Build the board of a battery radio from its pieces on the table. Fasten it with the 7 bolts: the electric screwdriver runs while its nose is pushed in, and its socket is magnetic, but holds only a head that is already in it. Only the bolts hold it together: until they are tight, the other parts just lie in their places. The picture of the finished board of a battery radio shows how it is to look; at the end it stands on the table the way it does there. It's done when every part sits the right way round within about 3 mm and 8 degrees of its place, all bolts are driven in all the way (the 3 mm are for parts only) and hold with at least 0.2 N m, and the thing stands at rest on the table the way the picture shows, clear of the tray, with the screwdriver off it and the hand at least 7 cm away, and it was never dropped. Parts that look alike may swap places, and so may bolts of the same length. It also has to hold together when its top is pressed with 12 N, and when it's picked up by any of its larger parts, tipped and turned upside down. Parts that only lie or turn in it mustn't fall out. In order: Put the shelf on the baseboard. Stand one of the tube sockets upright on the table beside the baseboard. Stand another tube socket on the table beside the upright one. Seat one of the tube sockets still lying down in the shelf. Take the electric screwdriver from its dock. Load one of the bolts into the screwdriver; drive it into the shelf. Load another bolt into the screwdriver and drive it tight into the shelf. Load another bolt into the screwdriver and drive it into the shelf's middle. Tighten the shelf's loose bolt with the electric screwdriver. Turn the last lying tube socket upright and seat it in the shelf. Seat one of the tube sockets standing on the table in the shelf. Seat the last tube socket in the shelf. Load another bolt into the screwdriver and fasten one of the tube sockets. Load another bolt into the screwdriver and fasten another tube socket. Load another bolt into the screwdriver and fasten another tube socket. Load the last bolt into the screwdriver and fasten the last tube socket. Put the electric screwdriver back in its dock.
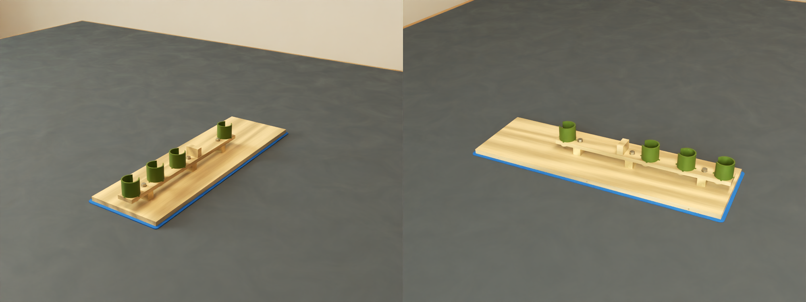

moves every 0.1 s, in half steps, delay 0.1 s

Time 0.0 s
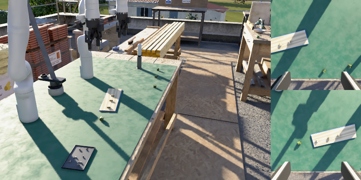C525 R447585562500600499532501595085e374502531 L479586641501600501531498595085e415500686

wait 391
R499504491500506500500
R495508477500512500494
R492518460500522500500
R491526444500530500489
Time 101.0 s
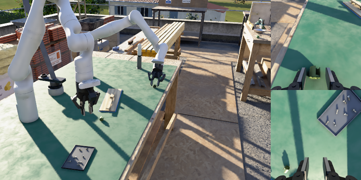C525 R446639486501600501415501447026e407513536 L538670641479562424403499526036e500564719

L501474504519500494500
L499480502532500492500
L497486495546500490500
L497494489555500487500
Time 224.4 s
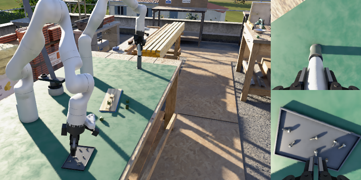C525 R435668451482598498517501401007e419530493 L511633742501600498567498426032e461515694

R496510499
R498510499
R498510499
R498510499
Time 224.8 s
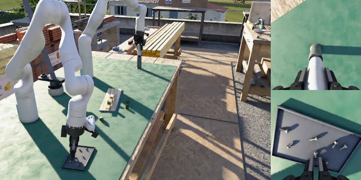C525 R434670451482598498517501401007e420531492 L511633742501600498567498426032e461515694

R500510500
R502508501
R500504500
hold
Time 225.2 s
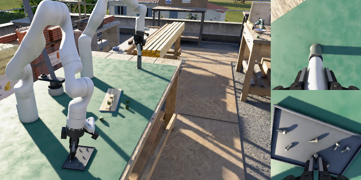C525 R434672451482598498517501401007e420532492 L511633742501600498567498426032e461515694

hold
R500502500
hold
R500500500500500500495
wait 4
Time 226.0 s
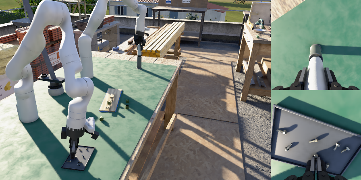C525 R434672451482598498517501401002e420532492 L511633742501600498567498426032e461515694

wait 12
R500500500500500500514
R500500500500500500503
hold
hold
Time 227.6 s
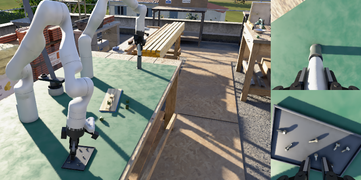C525 R434672451482598498517501401014e420532492 L511633742501600498567498426032e461515694

R502500501
hold
hold
R502500501500500500492
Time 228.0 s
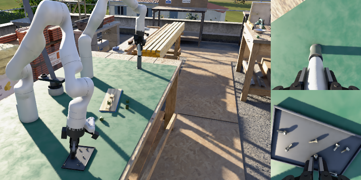C525 R435672451482598498517501401008e420532492 L511633742501600498567498426032e461515694

hold
hold
hold
hold
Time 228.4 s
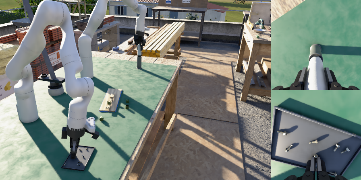C525 R435672451482598498517501401002e421532492 L511633742501600498567498426032e461515694

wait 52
R500494500 L500492500
R500486500 L500480500
R502476507501496496500 L499458502
R506470519503492492500 L503442503
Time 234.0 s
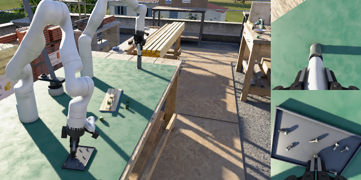C525 R435670451482598498517501401002e419530493 L511630742501600498567498426032e459514694

R513468538504486482500 L501426503
R521470558506480475500 L498418499
R528478573509476467500 L499418497
R532484582512472464500 L497426495
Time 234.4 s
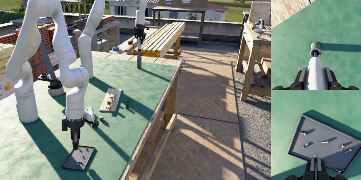C525 R438664460496600500529501404002e406520495 L511615742501600498567498426032e453510693

R532486582514472465500 L497436484500504500500
R530486580516472465500 L495448471500508500500
R529488577519472468500 L493458458500510500500
R528486579522472467500 L490468442500512500500
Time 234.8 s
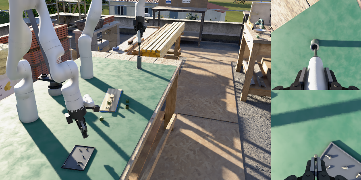C525 R445661477519597511549501413002e391516487 L510602737501600498564498423032e447507690

R532484582523470468500 L487474426500514500500
R532484589526470466500 L485484413499518502500
R532484595530468466500 L482488403499522502500
R532484599535466465500e453586377 L479494394500522500500
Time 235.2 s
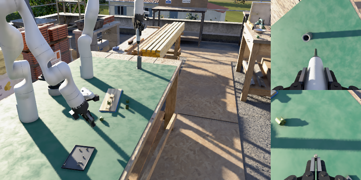C525 R451658495536588532567500425002e379524468 L507598721501600498555498416032e436504686

R538484601537464466500 L477496391500522500500
R540484602538464468500 L477498391500522500500
R537482603540464473500 L477496391500524500500
R534482600542466476500 L479494392500524500500
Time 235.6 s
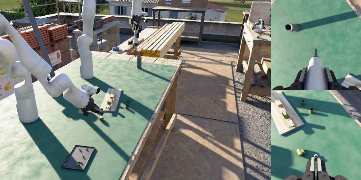C525 R459655517541567562584500446002e378546447 L503598698501600499540498408032e425502684

R532484599540468480500 L480496390497522501500
R528486592535472484500 L477496391497522501500
R525488582527478488500 L474498394500522500500
R520490568517486493500e552558496 L474498394500522500500
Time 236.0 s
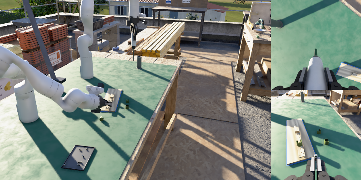C525 R466652537531542585594500466002e389571437 L498597675500600498524498403032e421501683

R516492554509494497500 L473500392497522501500
R513496538 L475498392497524501500
R507500523 L475498391500524500500
R503500511 L476498389500522500500
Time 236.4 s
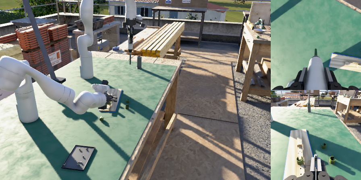C525 R469650547528536589595499470002e395575438 L493597652500600498507498400032e421501680

L476498389500522500500
R499500502 L477498391498522499500
L475500392498522499500
L474502394500524500500
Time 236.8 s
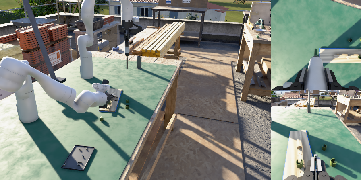C525 R469650548529536589595499470002e395576438 L487597628499600498491498400032e426503673

L477500393500524500500
L479498394498522499500e522516442
L479498392497522501500
L479498392500522500500
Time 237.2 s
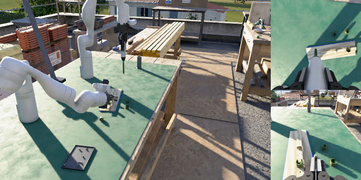C525 R469650548528536589595499470002e395575438 L483597605499600498474498403032e431506661

L479498392500522500500
L477498391498522499500
L477502393498524499500
L477506393500524500500
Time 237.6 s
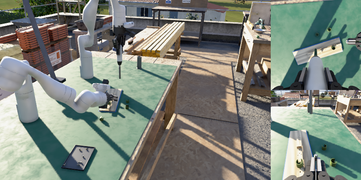C525 R469650548529536589595499470002e395575438 L478597582499600498459498409032e436513646

L477506393500522500500
L480508403498520499500
L480510413498518499500
L487508432498514499500
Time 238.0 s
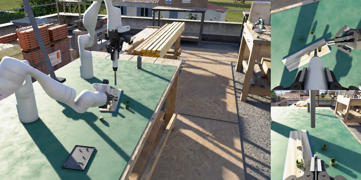C525 R469650548528536589595499470002e395575438 L473599560499600499444498417032e439524629

L491504453500510500500
L498500474498506499500
hold
hold
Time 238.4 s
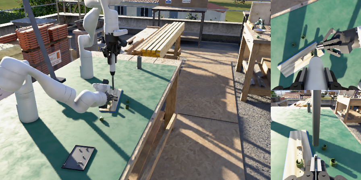C525 R469650548529536589595499470002e395575438 L472600552499600499439498421032e440528623

hold
hold
hold
hold
hold
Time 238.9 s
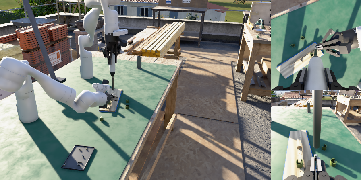C525 R469650548529536589595499470002e395576438 L472600552499600498439498421032e440528624

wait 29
L500502500
L500510500
L499518502
L499520502
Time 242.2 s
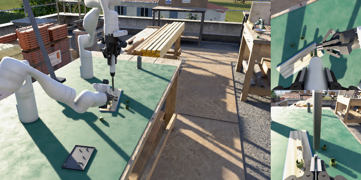C525 R469650548529536589595499470002e395576438 L472602552499600499439498421032e440528624

L500514500
R500498500 L499508497
L499506497
L500504500
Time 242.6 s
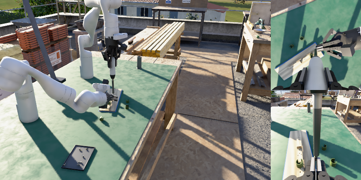C525 R469650548529536589595499470002e395575438 L472605551499600498439498421032e440528624

hold
R500498500501498498500 L501502503
hold
L500502500502500501500
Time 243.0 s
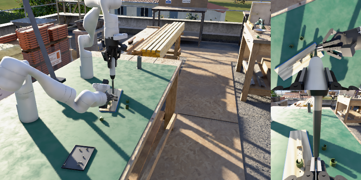C525 R469650548528536589595499470002e396575438 L472605552499600498439498421032e440527625

hold
hold
hold
hold
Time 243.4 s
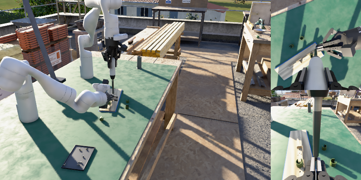C525 R469650548528536589595499470002e396575438 L472605552499600499439498421032e440528624

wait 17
L499500502500490500500
L499500502500476500500
L497498501500466500500
L498498499500464500500
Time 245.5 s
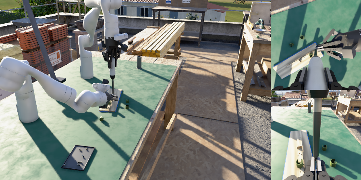C525 R469650548528536589596499470002e396576438 L472605552499600498448498414032e439528624

L498498499500466500500
L500498500500466500500
L499498502499464502500
L499498502499464502500
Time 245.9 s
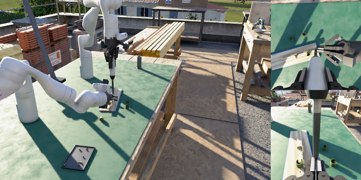C525 R469650548528536589596499470002e396576438 L471605552499600498473498404032e438527624

L500500500502464501500
L498500499502466501500
L500502500500466500500
L499500502499464502500
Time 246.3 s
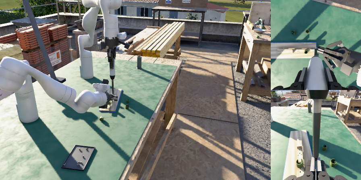C525 R469650548528536589596499470002e396576438 L471605552500600498499498400032e436527623

L500500500501464503500
L500502500502464501500
L500502500500466500500
L499500502500466500500
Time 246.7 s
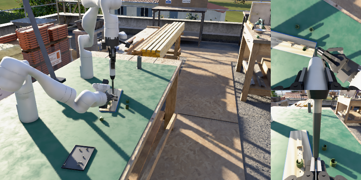C525 R469650548528536589595499470002e396575438 L471605552500600498525498403032e435527623

L499500502499464502500
L499500502500466500500
L500500500500480500500
hold
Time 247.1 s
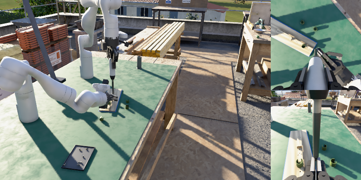C525 R469650548528536589596499470002e396575438 L471605553501600497548497412032e434527622

hold
L500500500499500502500
hold
hold
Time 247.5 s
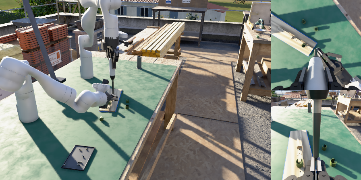C525 R469650548528536589595499470002e396575438 L471605553501600497549497413032e434527622

hold
hold
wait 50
R500500500500500500514
R500500500500500500504
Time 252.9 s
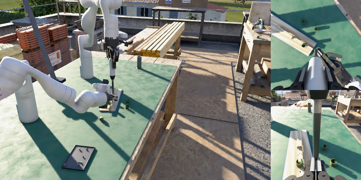C525 R469650548528536589596499470003e396575438 L471605553501600498549498413032e434527622

hold
hold
L502496501
hold
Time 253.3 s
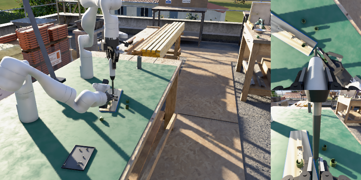C525 R469650548528536589596499470010e396575438 L471606553500600497549498413032e434527622

hold
R498500493
R496500486
R491502470500502500500 L499494502
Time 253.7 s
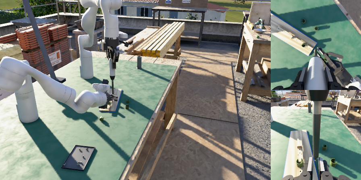C525 R469650547528536589595499470010e395575438 L471606553500600497549498413032e434527622

R484502459497502501500 L497492503
R479500442492508504500 L491496509
R478496434485512506500 L482510517
R473496417475520511500e436394527 L473528525
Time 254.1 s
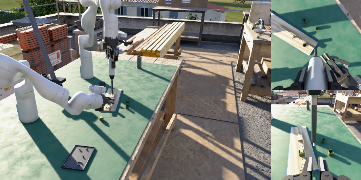C525 R465650535532542585594499465010e385568437 L469606555500600497549498413032e432525625

R469496410467528516500 L469542530
R466496400461534521500 L471550530501500498500
R465496398460534525500 L477550524
R465498398461536527500 L485544514
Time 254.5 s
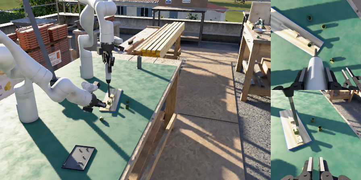C525 R458649515541567562583500445010e372539451 L463617561501600497549497413032e428520629

R464502399463536530500 L494534506
R466502404466534531500 L499520502
R468500411471532530500 L500512500
R470500418473528529500 L500504500
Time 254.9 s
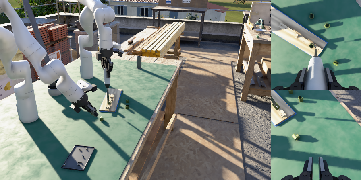C525 R450649494537587534566501425010e373518476 L462622561501600498549497413032e428521629

R473500423477526530500
R475500429479526531500
R475502430482526530500
R475504430482524530500
